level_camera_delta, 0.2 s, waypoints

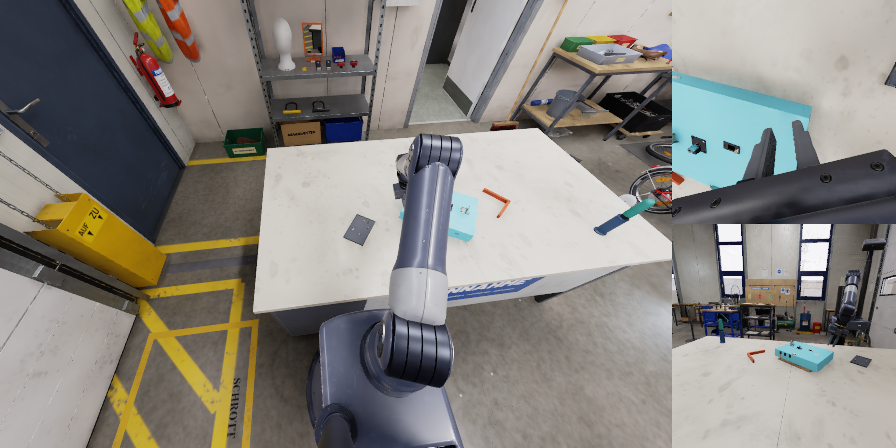R 313 730 632, 27 96 -4, -96 27 -3, 22. Base. Head -6 54. Camera 843, 0 81 59, 100 0 0

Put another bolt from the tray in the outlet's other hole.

R465499490485481490500 B500500500
